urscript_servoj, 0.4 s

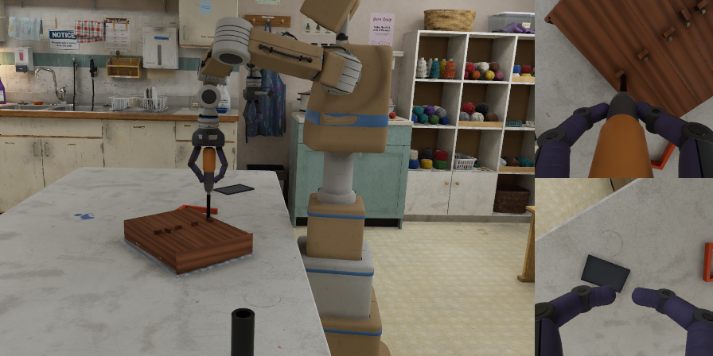R joints 118 42 -103 122 -84 20 99, 332 -271 292, 0 0 -100, 34 94 0, 14, tips 0 -16 130, 0 15 130. L joints 108 30 -117 106 -69 9 -5, 381 243 192, 0 0 -100, 98 18 0, 22, tips 0 18 144, 0 -21 145. Torso joints 547. Base. Camera 63 1544 506, 11 -97 -23, -99 -12 3
servoj([2.0640, 0.7275, -1.7959, 2.1309, -1.4631, 0.3506, 1.7325]) # right
rq_move(226) # right
set_thumb([0.000, -0.016, 0.130]) # right
set_index([0.000, 0.015, 0.130]) # right
servoj([1.8794, 0.5294, -2.0436, 1.8550, -1.1988, 0.1497, -0.0958]) # left
rq_move(210) # left
set_thumb([0.000, 0.018, 0.144]) # left
set_index([0.000, -0.021, 0.145]) # left
set_torso([0.547])
set_base([0.000, 0.000, 0.0000])

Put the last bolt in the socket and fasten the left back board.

servoj([2.0427, 0.7264, -1.8111, 2.1319, -1.4460, 0.3233, 1.7349]) # right
servoj([1.6964, 0.5717, -1.8342, 1.8084, -1.3529, 0.0442, -0.1624]) # left
rq_move(241) # left
set_thumb([0.000, -0.009, 0.131]) # left
set_index([0.000, 0.019, 0.123]) # left
set_torso([0.556])
set_base([0.000, 0.000, -0.0001])
